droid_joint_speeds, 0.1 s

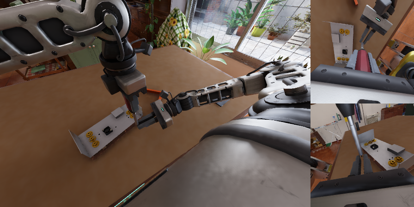R joints 41 74 -83 122 -12 26 -122, 309 -102 94, 17 96 -23, 99 -17 -1, 9. L joints 97 -2 -81 97 -81 98 17, 312 -92 227, -1 0 -100, -99 -12 1, 28. Torso joints 360. Base. Head -33 50. Camera 105 -42 469, 54 -35 -77, -55 -84 0

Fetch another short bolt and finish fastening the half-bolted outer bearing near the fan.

[0.05, 0.15, -0.02, -0.03, -0.06, 0.14, 0.11, 0.86, 0.02, 0.10, 0.04, 0.03, 0.04, 0.04, -0.06, 1.00, 0.000, 0.000, 0.000, 0.00, 0.00, 0.00]
